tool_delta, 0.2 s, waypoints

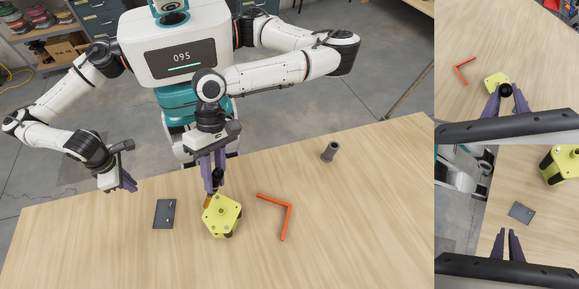R -356 629 270, 0 100 1, 32 1 -95, 11. L -62 509 216, -5 89 -45, -71 -35 -61, 29. Base. Camera 799, -9 83 55, 99 11 0

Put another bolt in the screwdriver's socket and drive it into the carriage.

R519538530499499442500 L482492482492495487490 B500500500
